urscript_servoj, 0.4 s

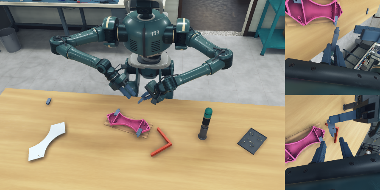R joints 101 50 -103 123 -89 37 -87, 423 -41 228, 24 66 -71, 24 67 71, 37. L joints 96 41 -104 105 -50 54 21, 395 29 192, -24 -63 -74, -36 -65 67, 10. Torso joints 362. Base. Camera 1276 164 1123, -69 -12 -72, -13 99 -4
servoj([1.7615, 0.8799, -1.7980, 2.1510, -1.5608, 0.6532, -1.5190]) # right
rq_move(169) # right
servoj([1.6788, 0.7100, -1.8083, 1.8364, -0.8778, 0.9409, 0.3674]) # left
rq_move(233) # left
set_torso([0.362])
set_base([0.000, 0.000, 0.0000])

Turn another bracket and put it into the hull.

servoj([1.7590, 0.8797, -1.7997, 2.1504, -1.5620, 0.6521, -1.5196]) # right
servoj([1.6725, 0.6820, -1.8031, 1.8140, -0.8365, 0.9103, 0.4660]) # left
rq_move(240) # left
